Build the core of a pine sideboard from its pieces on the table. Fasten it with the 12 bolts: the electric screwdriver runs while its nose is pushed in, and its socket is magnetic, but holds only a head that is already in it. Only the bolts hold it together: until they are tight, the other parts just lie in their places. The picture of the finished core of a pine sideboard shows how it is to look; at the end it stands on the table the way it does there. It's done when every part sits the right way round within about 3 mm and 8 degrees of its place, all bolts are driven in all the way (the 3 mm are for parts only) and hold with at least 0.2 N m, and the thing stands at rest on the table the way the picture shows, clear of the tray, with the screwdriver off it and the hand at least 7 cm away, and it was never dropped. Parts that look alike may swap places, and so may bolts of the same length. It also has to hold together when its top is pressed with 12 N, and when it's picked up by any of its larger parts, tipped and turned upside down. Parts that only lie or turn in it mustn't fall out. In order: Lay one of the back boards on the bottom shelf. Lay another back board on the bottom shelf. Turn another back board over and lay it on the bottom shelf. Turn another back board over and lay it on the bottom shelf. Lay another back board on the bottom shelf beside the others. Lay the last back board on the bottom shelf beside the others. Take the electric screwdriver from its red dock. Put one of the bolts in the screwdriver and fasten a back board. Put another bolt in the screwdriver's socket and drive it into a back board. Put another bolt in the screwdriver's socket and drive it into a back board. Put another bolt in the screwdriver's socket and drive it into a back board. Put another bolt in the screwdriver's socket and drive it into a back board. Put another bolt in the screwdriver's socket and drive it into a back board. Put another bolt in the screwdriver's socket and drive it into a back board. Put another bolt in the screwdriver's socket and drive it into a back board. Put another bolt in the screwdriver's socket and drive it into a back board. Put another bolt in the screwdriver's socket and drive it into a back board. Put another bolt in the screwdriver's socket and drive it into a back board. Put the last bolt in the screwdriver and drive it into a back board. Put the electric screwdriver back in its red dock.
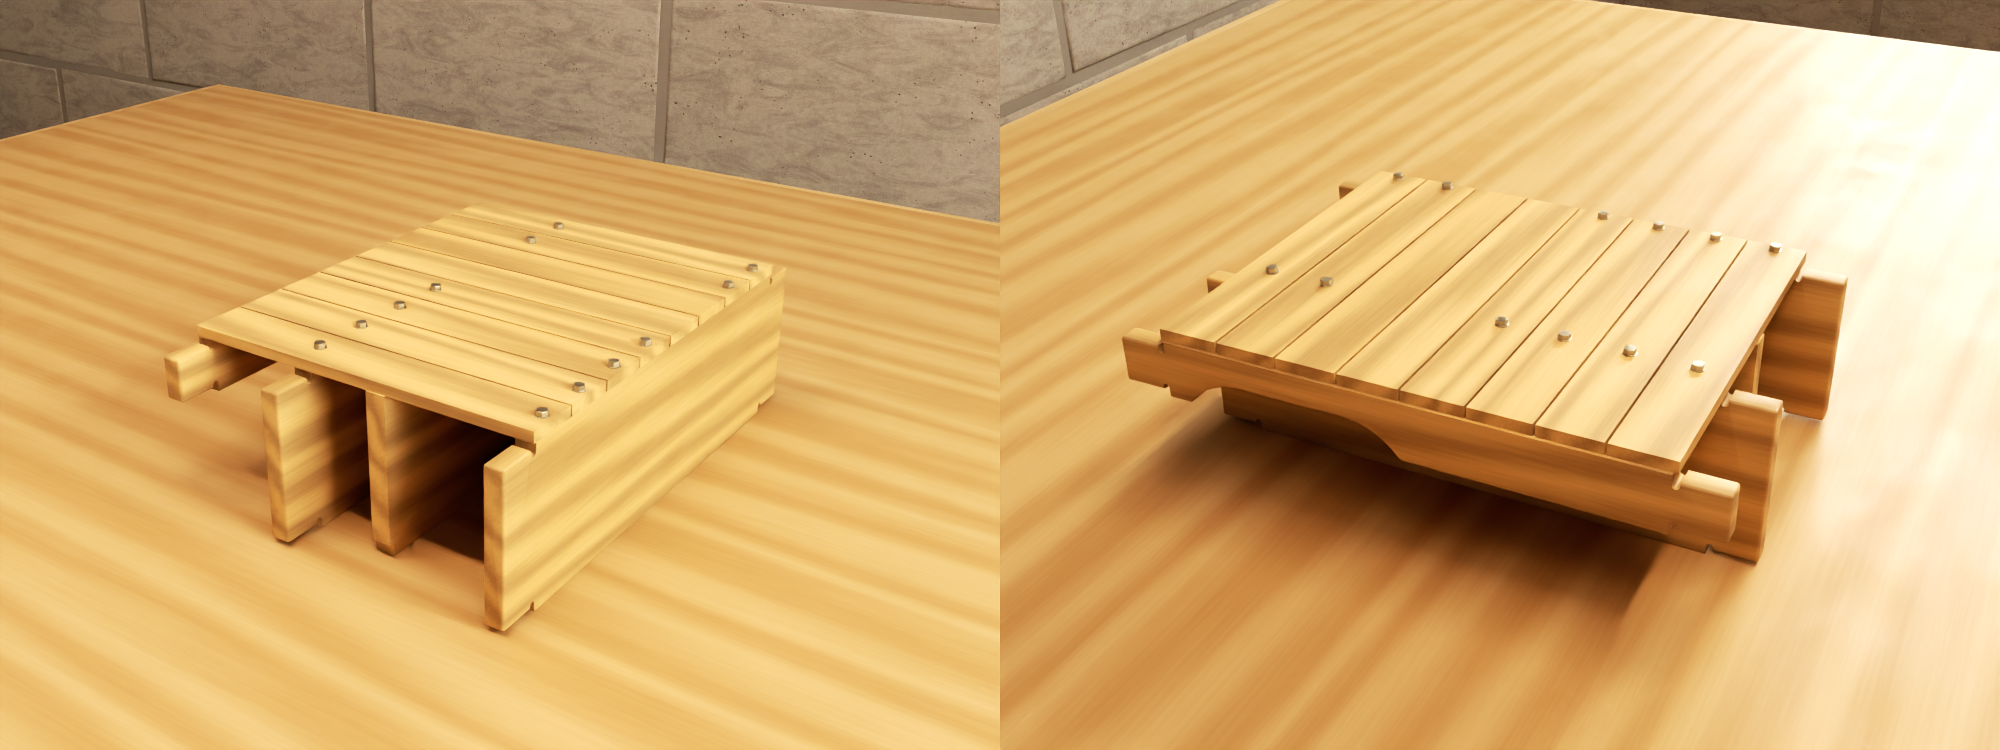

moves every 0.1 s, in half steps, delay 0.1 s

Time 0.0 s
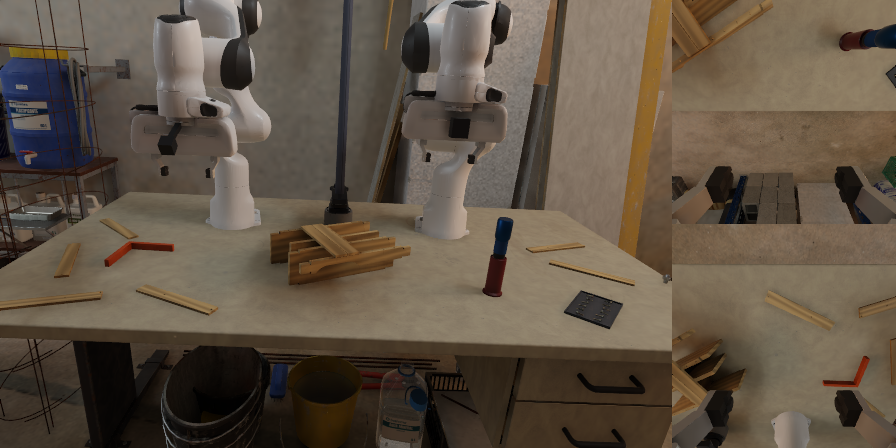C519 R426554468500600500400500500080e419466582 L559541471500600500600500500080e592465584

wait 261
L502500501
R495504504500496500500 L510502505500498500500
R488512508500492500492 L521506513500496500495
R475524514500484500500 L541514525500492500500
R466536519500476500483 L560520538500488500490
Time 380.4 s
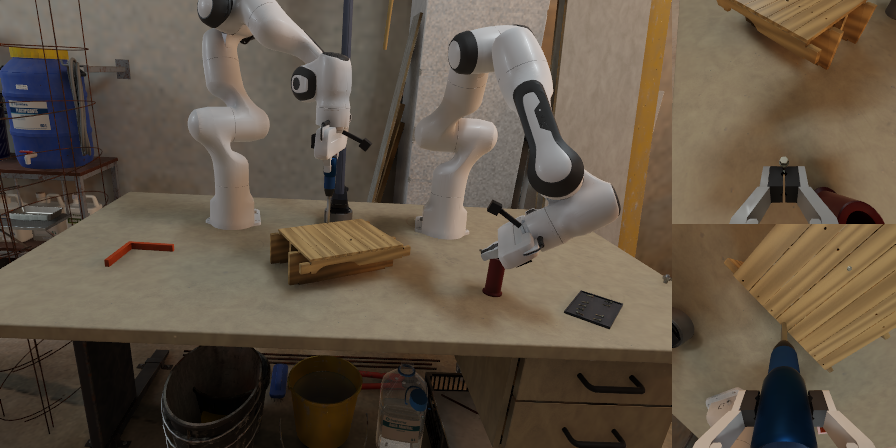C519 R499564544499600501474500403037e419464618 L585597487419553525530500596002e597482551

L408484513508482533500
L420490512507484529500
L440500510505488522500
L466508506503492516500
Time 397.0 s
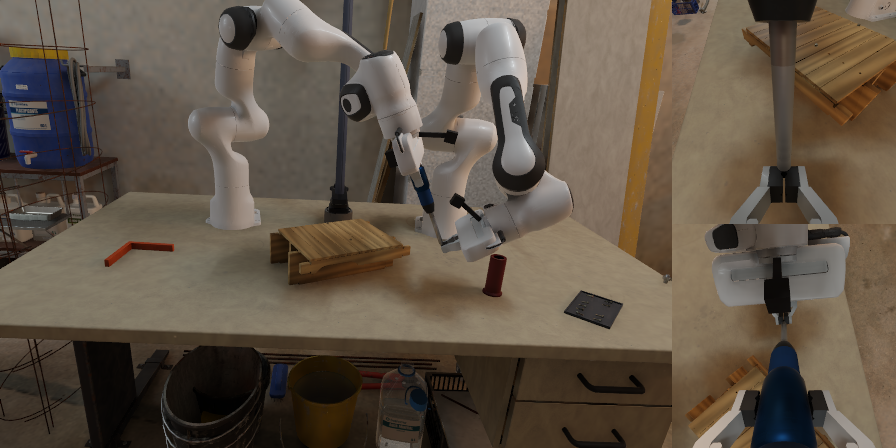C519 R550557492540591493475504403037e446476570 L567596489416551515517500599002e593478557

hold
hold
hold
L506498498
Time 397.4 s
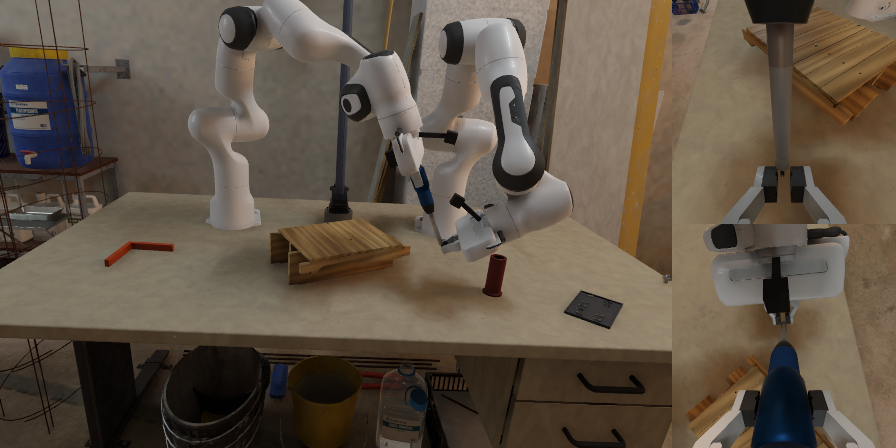C519 R550558492540591493475504403037e446476570 L566596489415551515517500598010e593478557

L514492498
R496494501 L528486496499506498500
R494484502 L542480493499516496500
R480476504 L550484493498532492500
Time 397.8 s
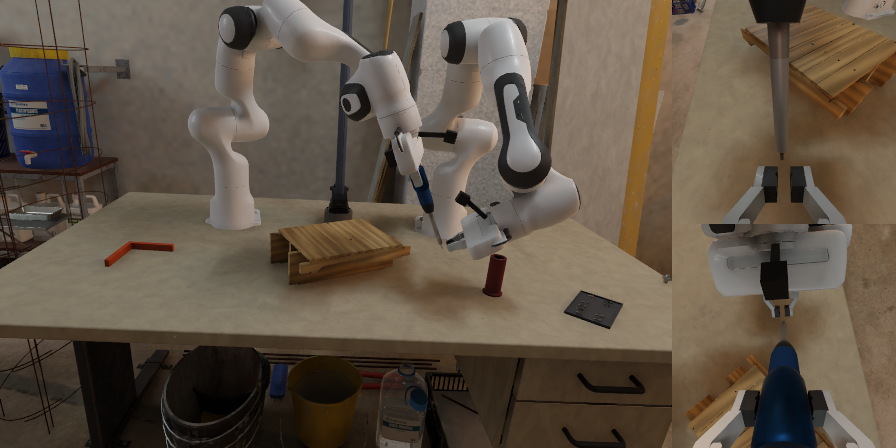C519 R550556492540591493475503403037e446475571 L572593488417553519522500597009e595477557

R458472507501500502500 L555494494496550487500
R434478510501500504500 L555504496493562483500
R417492515502500506500 L557508495491566484500
R403504519502500506500 L556512493490568486500
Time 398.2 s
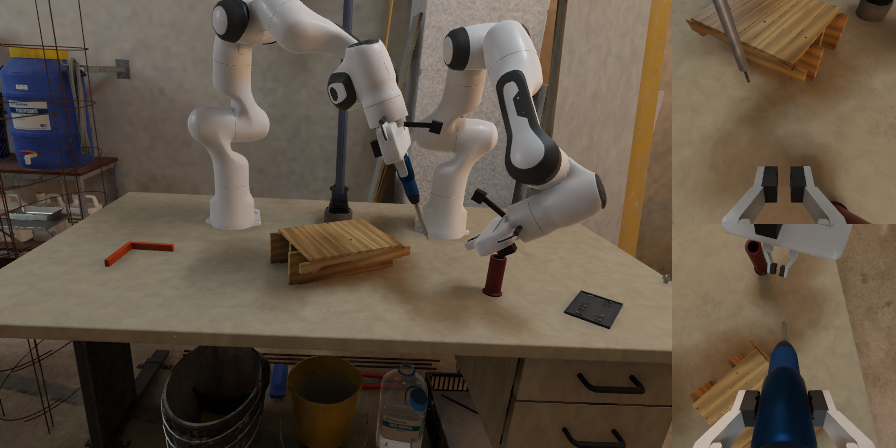C519 R537552494538592493475503403037e439470578 L584593487437562547560501580009e595482551

R400510520502500506500 L556514491488568487500e481528470
R398508521502500506500 L554514492486566488500
R398508523502500508500 L552514492486566490500
R400506520502500508500 L555514489485566492500
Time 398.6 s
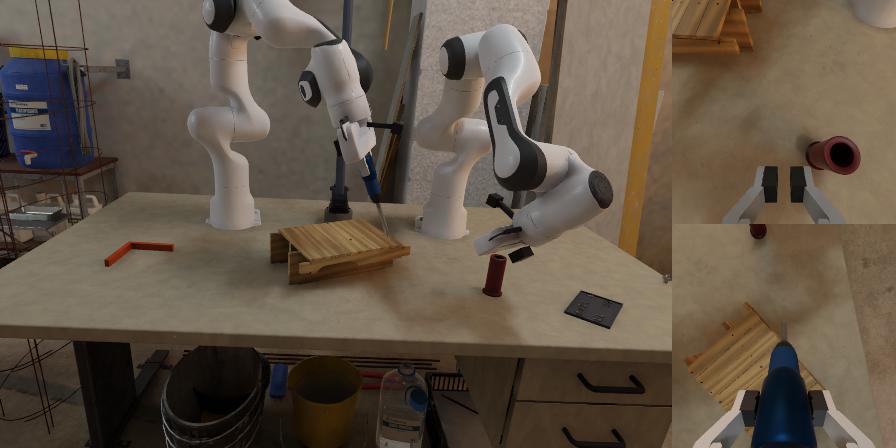C519 R515554499534594493475502403037e431465589 L596596486470572563591501542009e591487547

R400508520502500508500 L555516489483568493500
R399506518502500506500 L555516489482568495500
R400504520502500506500 L553518488480566498500
R407506518502500508500 L555516487481566500500
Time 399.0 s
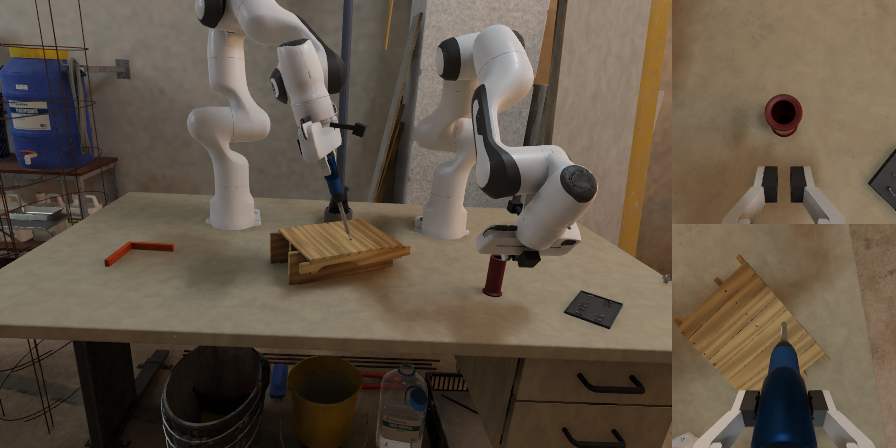C519 R494556503531595494475502403037e424463600 L609599483503580559600501494009e590486547

R419510514 L553516488482566503500
R441514512502500506500 L551516489481566506500
R466516506 L551514489481566508500
R486512502 L550514487482568510500
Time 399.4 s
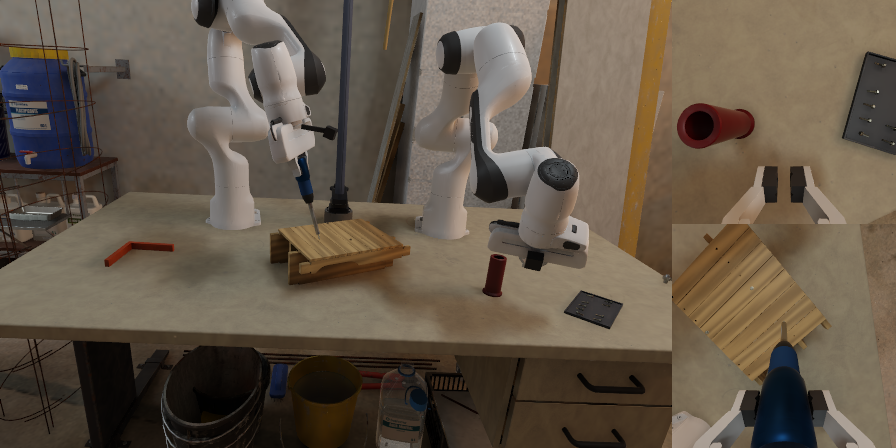C519 R481559505527596495475502403037e420463606 L620602481524588542585501448009e591482552

R496506501 L553518488485566511500
L551518489485566513500
L550518487488566514500
R500498500 L548516487490566516500
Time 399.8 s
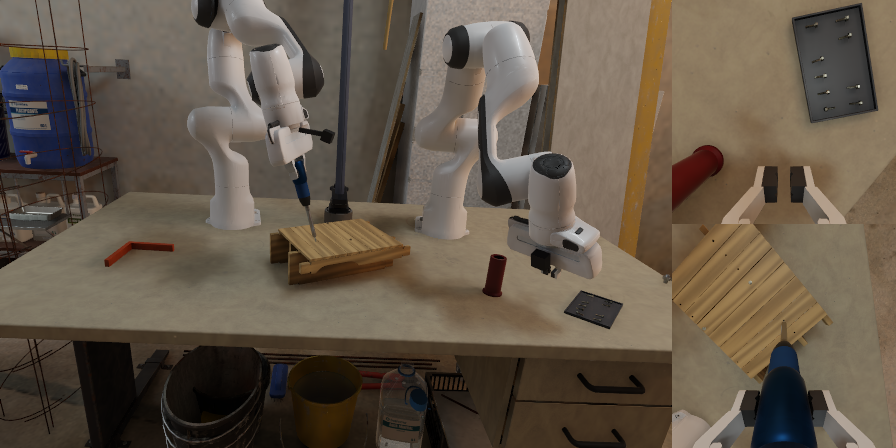C519 R480560505527596495475502403037e420463605 L631606478530593519550501413009e596480554

L548518487491564517500
L548518487493564519500
L550522491495566518500
L550522491498566520500
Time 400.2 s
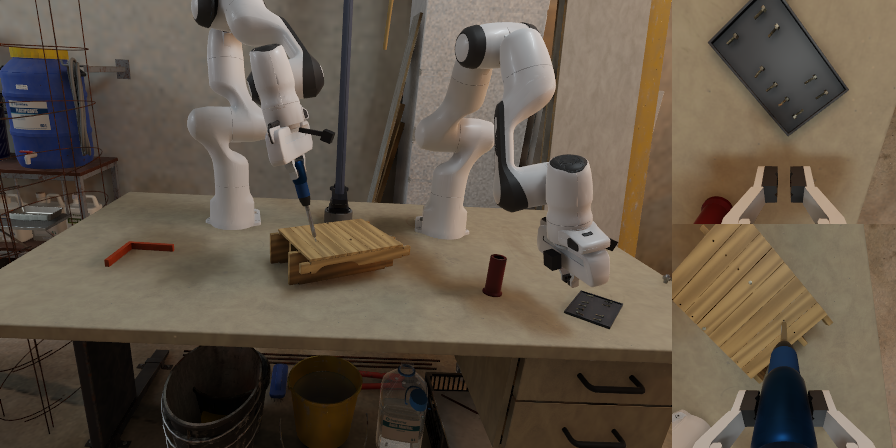C519 R480560505527596495475502403037e420463605 L642610475523597502503501400009e606480554

L548524492500564519500
L545524490503564518500
L545526490506564519500
L541528492505560517500
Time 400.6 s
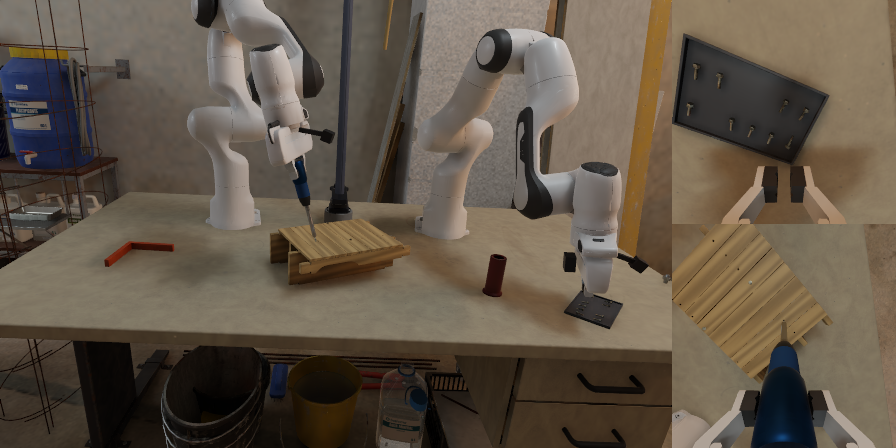C519 R480560505527596495475502403037e420463605 L652615473509600497455502411009e620485553

L534528494507554515500e550528493
L520524496505542511500
L511518496504526507500
L504512499503512503500
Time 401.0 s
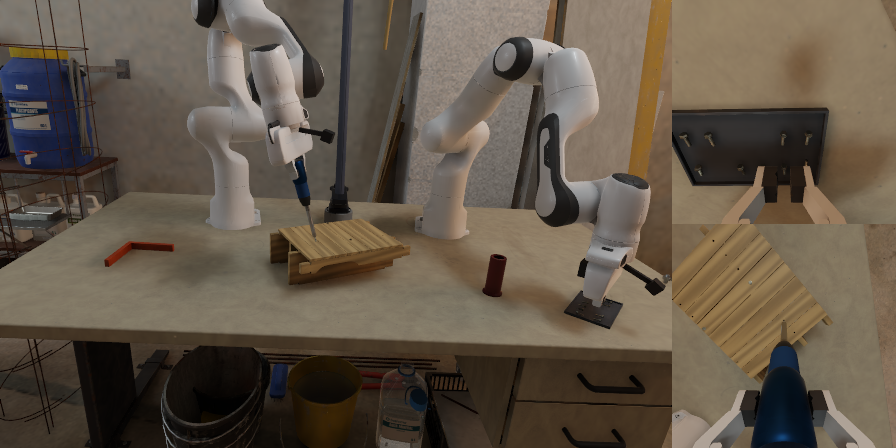C519 R480560505527596495475502403037e420463605 L657620472500600500429501430009e628490552

L499504498501504502500
hold
hold
L500500500
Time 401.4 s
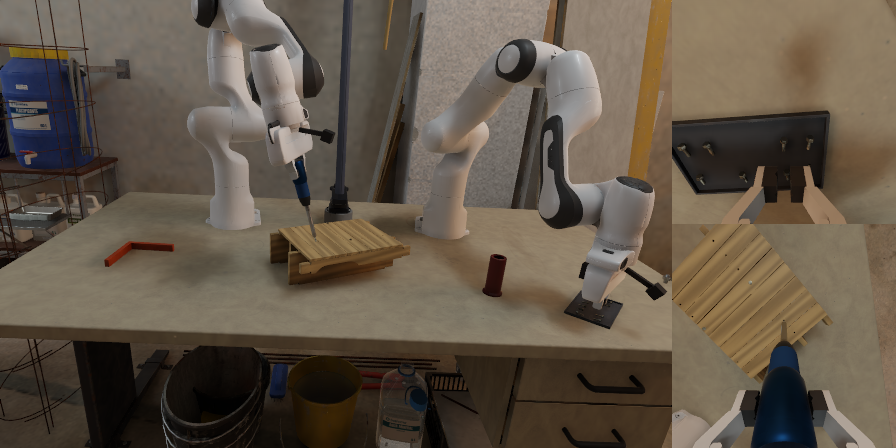C519 R480560505527596495475502403037e420463605 L657621472500600501428500431009e629490552

hold
hold
hold
hold
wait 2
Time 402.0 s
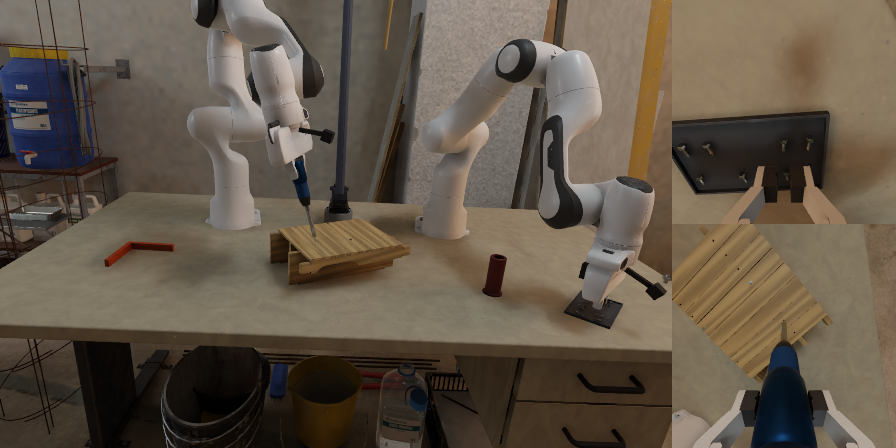C519 R480560505527596495475502403037e420463605 L657621472500600500428500431009e629490552

hold
hold
hold
hold
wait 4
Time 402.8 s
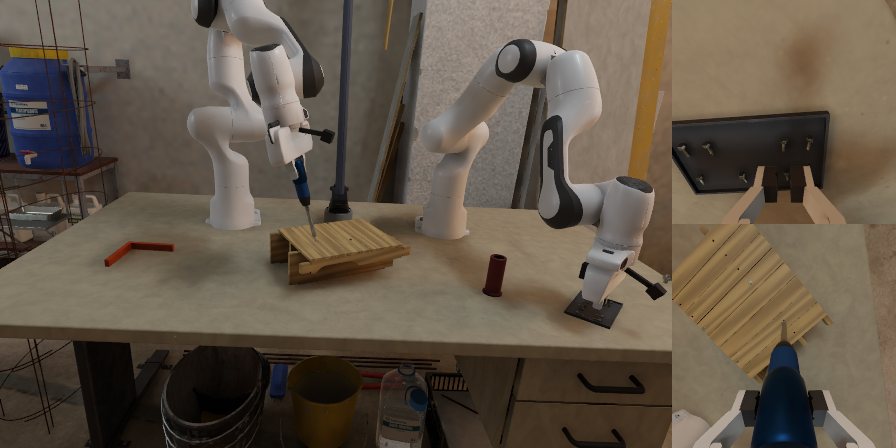C519 R480560505527596495475502403037e420463605 L657621472500600500428500431009e629490552

hold
hold
hold
hold
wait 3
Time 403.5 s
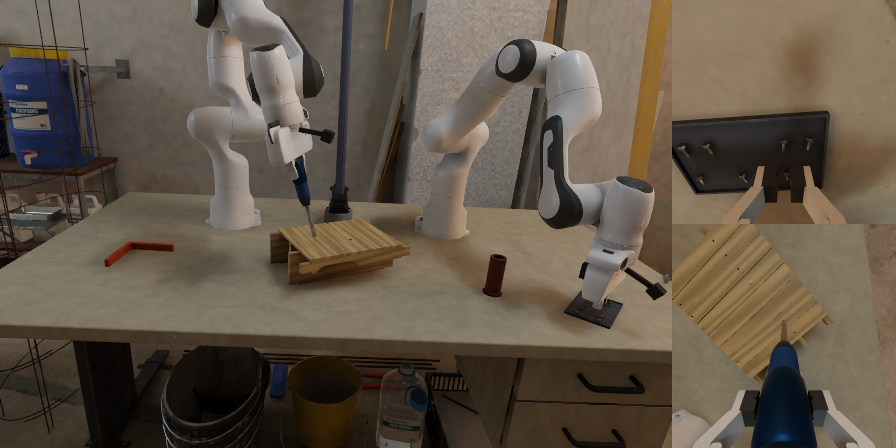C519 R480560505527596495475502403037e420463605 L657621472500600500428500431009e629490552

hold
hold
hold
hold
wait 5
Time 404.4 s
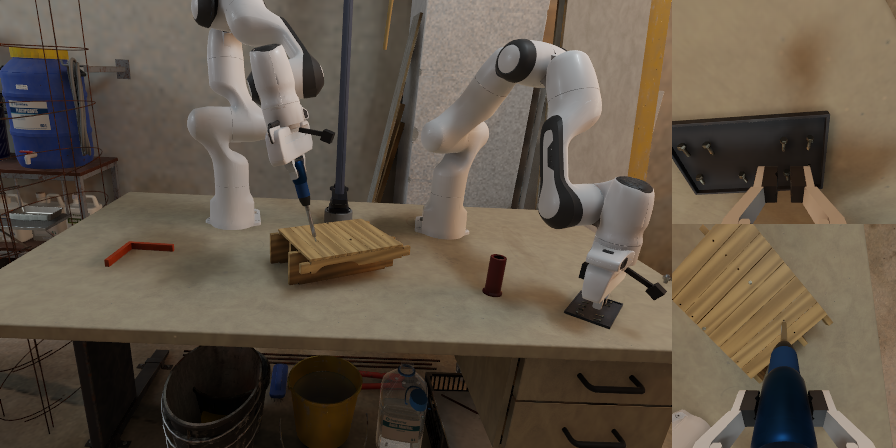C519 R480560505527596495475502403037e420463605 L657621472500600500428500431009e629490552

hold
hold
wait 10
R500502500 L501506502500502500500
R502506499 L499512502500506500500
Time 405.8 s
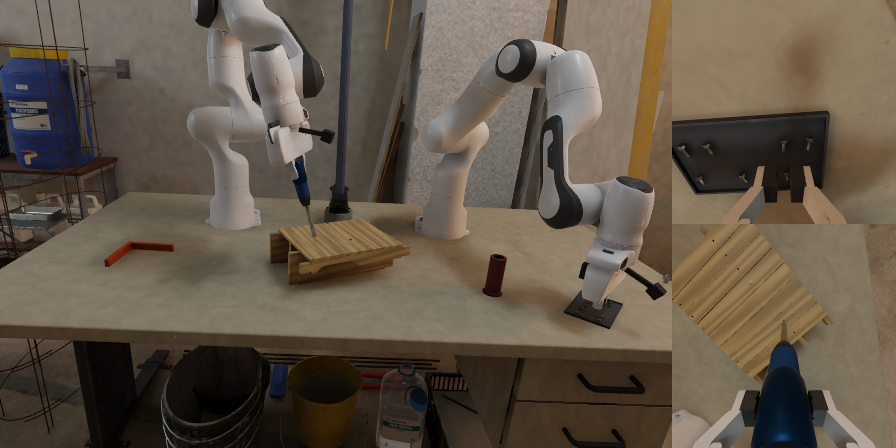C519 R480560505527596495475502403037e420463605 L657621472500600500427500431009e629490551

R502508499 L499518502500506500500
R502508499 L500518500500506500500
R502506499 L500516500
R500506500 L500512500
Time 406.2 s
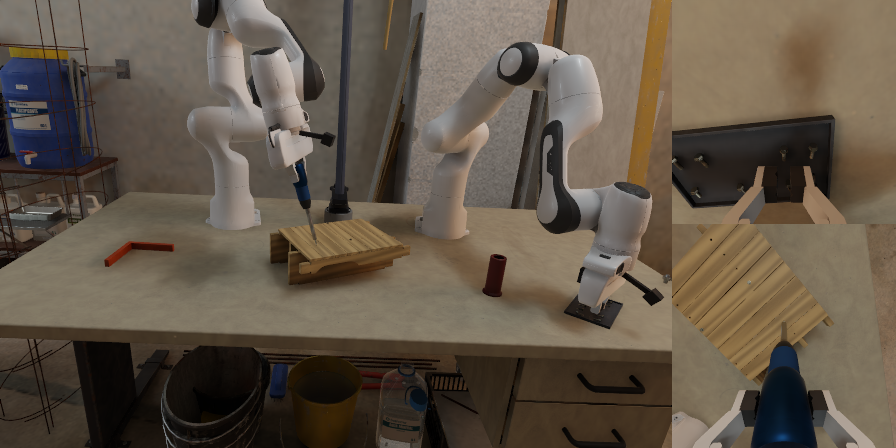C519 R481562505527596495475502403037e421463604 L657625472500600501425500434009e630492550

R498502501 L499508498
R496500501 L500506500
R496500501 L500506500
hold
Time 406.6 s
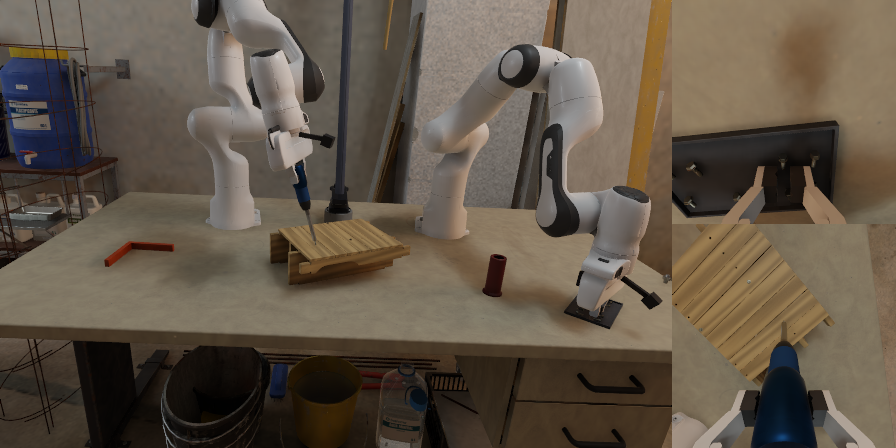C519 R480563505527596495475502403037e421463604 L657626472500600501425500434009e630493549

R504498499502500506500 L500504500
R516496497502502514500
R527494494503500522500
R536494493504500526500 L500500500
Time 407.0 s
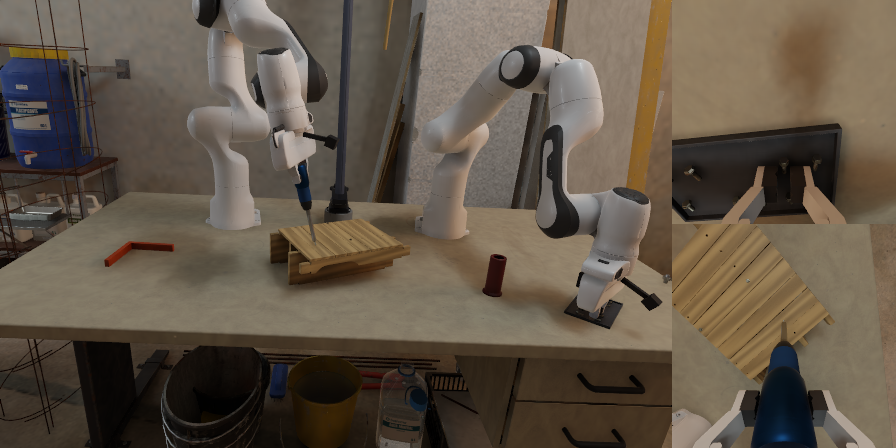C519 R483562505518598496474501403037e423463601 L657627472500600501425500434009e631494549

R538496493504500526500
R536498493505500524500 L500502500500500500491
R527500494503500516500
R518502497501500510500
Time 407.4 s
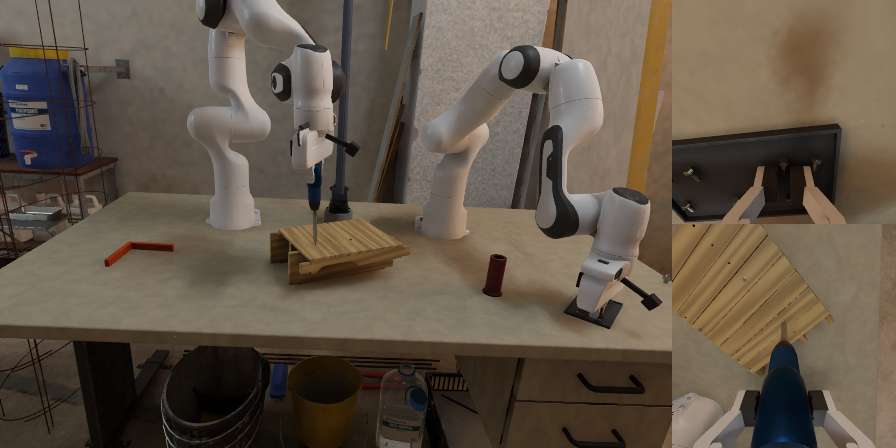C519 R491562503502600500473500404037e427464594 L657627472500600500425500434002e631494549

R510500499
hold
hold
hold
hold
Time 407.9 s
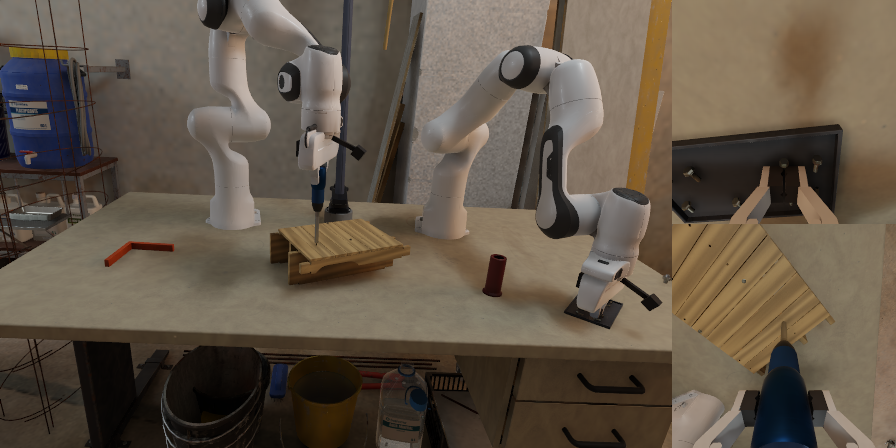C519 R492562503499600500474500404037e428464593 L657627472500600501425500434002e631494549

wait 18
R500500500 L500494500
R500504500 L500482500
R500508500 L496470499497490497500
R500508500 L486464502494474494500
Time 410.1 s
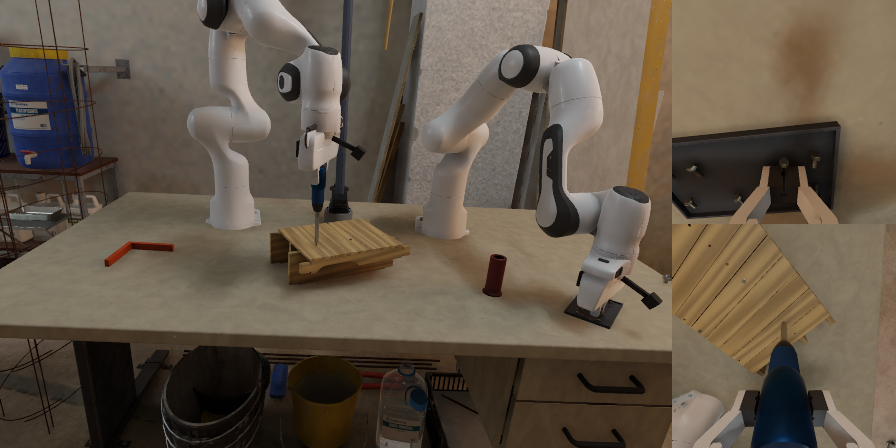C519 R492563503499600500474500404037e428464592 L657625472500600500425500434002e629492550

R500512500 L474462504493460490500
R500512500 L464464505491446484500
R500512500 L456470507490438482500
L450474509492436480500
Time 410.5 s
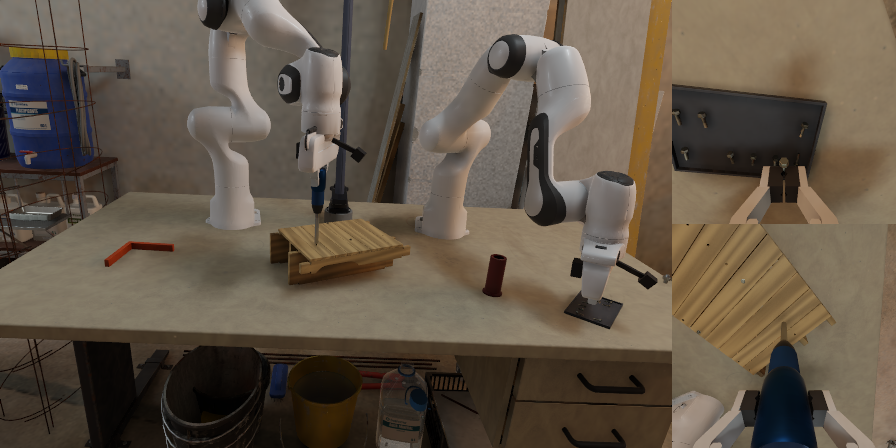C519 R492563503499600500473500404037e428464592 L651617473510599495453500412002e617484552

L451478511495436478500
L449480509497438478500
L449482511501438477500
L447482510503436476500
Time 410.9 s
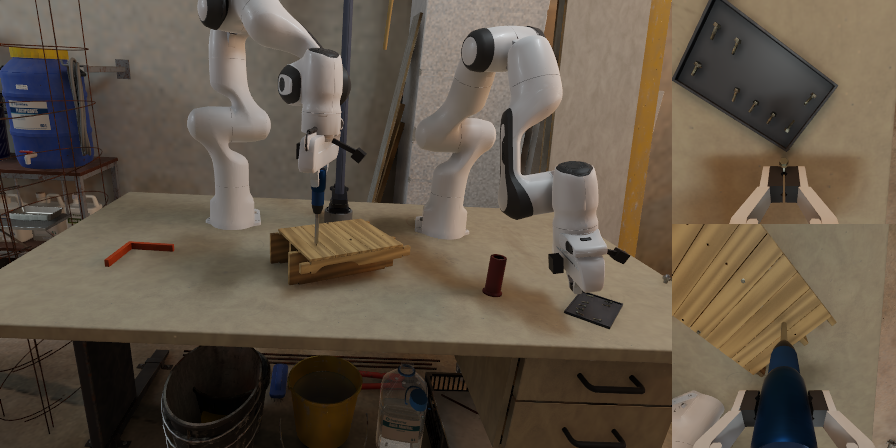C519 R492563503499600500474500404037e428464592 L641612476526597500499500400002e601481552

L447480510505436475500e434500501
R500510500 L445482513508436477500
L444484515513436479500
L444486515515436481500
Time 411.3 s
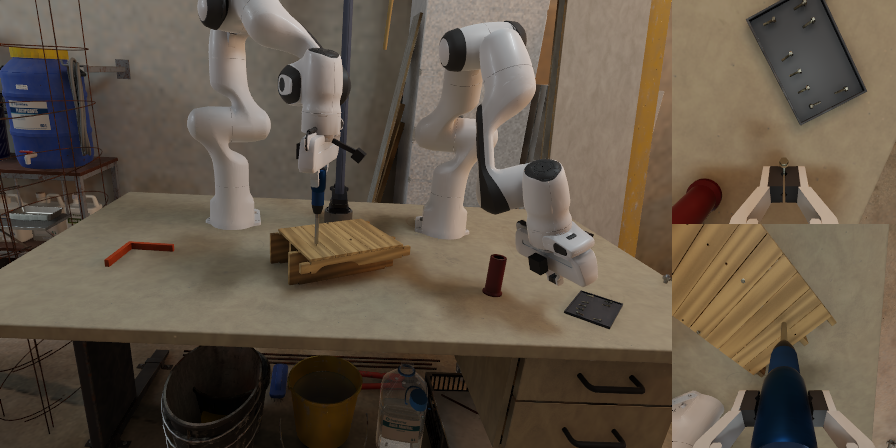C519 R492564503499600500474500404037e428464591 L629608478537591519547500412002e589481553

L444486515516436483500
L444486515518436484500
R500510500 L443486513521436487500
L441486512522436491500
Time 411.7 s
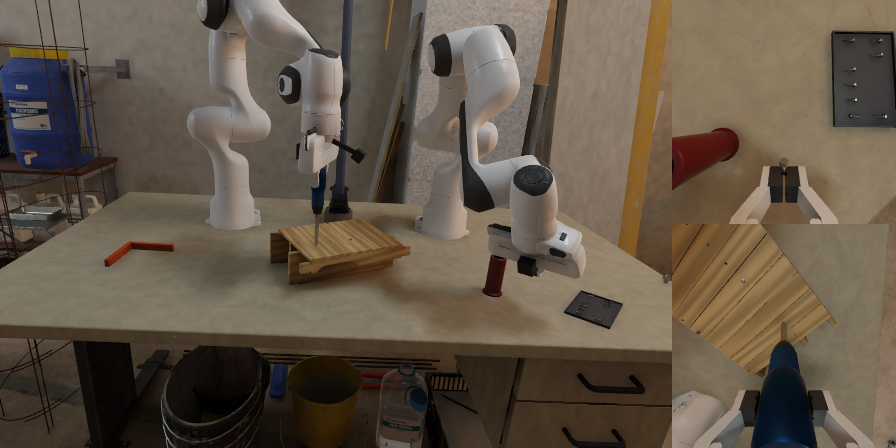C519 R492564503499600500474500404037e428464591 L617605482532583546583499444002e584486548

L441486512523436493500
L441488512524436495500
L439488512525434499500
R500510500 L439486512524434503500e507530475
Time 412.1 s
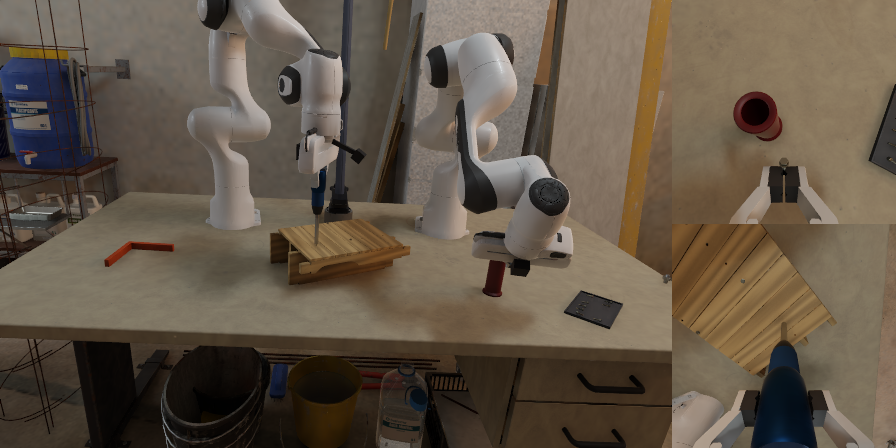C519 R492564503499600500474500404037e428464591 L605602484509573568599499488002e583493543

L441486512523434506500
L440488510523434508500
L440488510522434510500
R500510500 L438488510521434513500
